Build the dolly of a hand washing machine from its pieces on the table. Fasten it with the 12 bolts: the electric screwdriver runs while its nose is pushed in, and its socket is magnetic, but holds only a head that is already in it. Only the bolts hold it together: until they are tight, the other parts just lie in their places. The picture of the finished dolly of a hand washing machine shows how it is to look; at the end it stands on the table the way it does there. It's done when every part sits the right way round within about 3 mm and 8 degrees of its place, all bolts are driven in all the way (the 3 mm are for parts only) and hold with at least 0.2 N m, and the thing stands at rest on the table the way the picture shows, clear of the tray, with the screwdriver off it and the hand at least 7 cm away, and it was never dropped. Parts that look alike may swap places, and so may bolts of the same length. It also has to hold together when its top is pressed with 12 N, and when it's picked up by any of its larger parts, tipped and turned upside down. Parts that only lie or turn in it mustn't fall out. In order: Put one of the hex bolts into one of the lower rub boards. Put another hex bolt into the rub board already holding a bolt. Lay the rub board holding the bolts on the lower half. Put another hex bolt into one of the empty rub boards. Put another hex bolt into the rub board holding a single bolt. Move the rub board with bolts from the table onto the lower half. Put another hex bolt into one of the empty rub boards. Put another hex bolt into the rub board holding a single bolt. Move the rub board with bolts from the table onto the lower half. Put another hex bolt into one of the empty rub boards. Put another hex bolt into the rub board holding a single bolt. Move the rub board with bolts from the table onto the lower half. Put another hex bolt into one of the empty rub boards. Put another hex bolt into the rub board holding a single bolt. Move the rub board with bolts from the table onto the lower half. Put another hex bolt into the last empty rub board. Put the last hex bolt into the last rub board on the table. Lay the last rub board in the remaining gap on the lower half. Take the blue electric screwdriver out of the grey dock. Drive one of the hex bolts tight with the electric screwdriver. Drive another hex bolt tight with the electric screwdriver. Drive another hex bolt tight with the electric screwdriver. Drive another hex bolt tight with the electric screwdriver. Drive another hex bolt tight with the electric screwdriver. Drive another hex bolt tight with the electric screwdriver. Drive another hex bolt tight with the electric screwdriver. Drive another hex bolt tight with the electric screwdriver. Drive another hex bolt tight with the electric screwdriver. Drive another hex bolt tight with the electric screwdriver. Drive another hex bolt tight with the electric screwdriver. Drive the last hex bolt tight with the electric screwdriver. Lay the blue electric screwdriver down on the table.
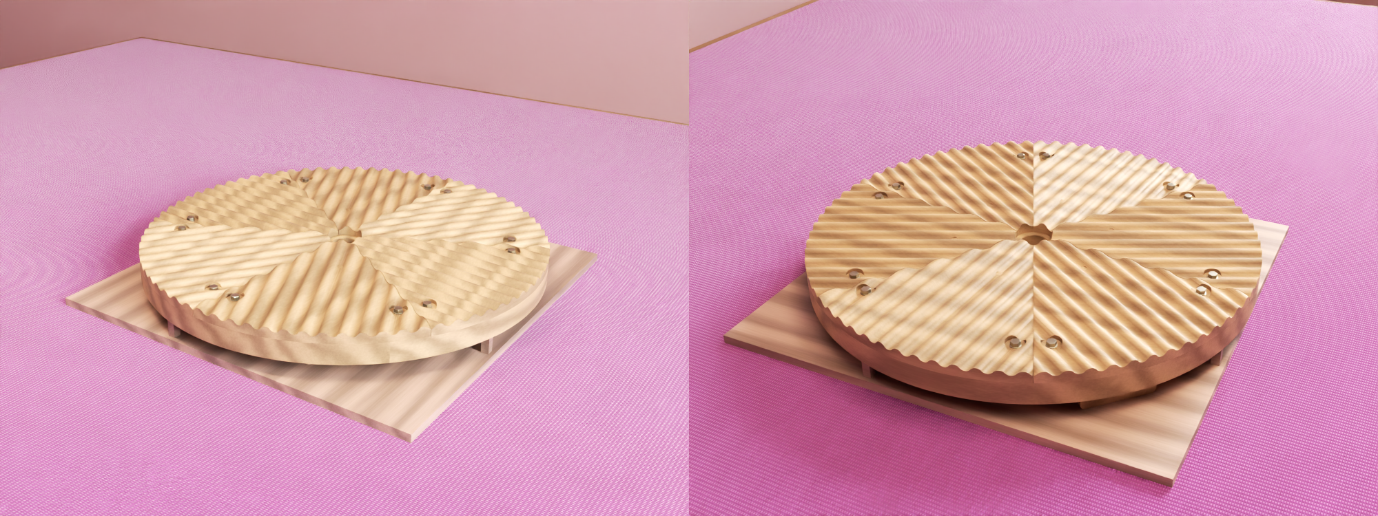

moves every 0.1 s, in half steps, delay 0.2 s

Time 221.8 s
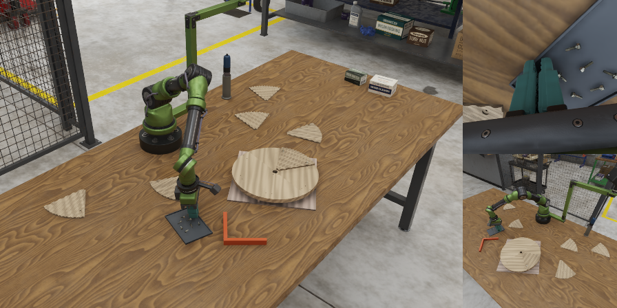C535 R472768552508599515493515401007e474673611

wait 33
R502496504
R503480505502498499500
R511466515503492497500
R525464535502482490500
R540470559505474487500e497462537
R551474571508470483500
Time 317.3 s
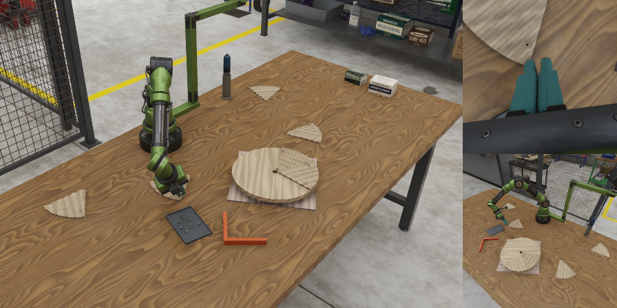C535 R460758571524583550590462520007e445664604

R492498517524526500500
R491498515524526500500
R493498514525526502500
R494500516528524503500
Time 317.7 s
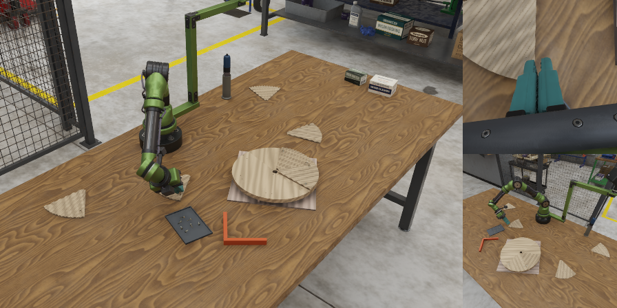C535 R459758574535574557592460495007e442666601

R494498516528524503500
R493500514528524503500
R493500514528522503500
R493500514528522503500
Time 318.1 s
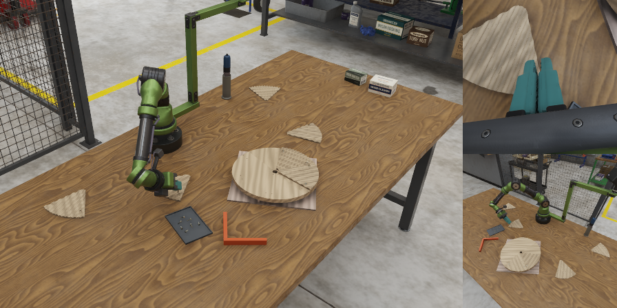C535 R457757577546562564589466470007e439670598

R493500514528522503500
R491500515530520504500
R491498515530518504500
R493500514530516504500
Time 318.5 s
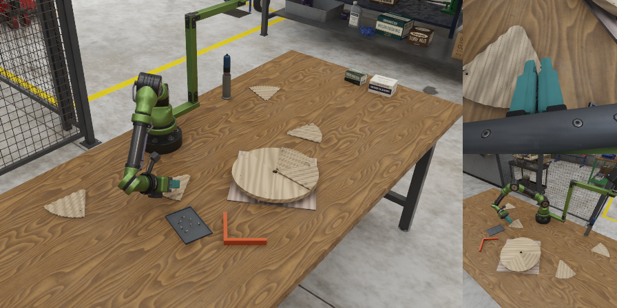C535 R456757580555549567583476449007e436674595

R495500513530516504500
R493500510526514503500
R495498509521510503500
R496498506517508503500
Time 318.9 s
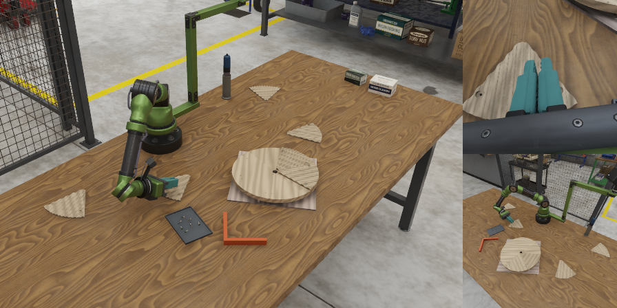C535 R454757583563535569576491436007e433679592

R497500503512506501500
R497500503
R499500503502500499500
R500500500
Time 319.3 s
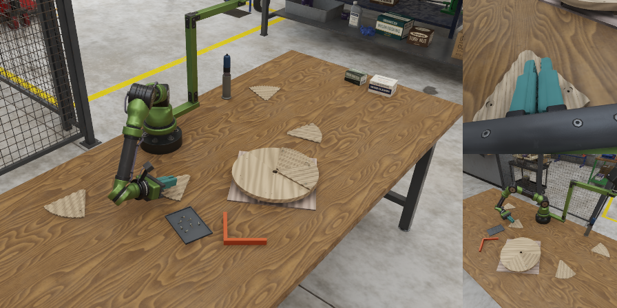C535 R454757584566528569573499431007e431681591

hold
hold
hold
hold
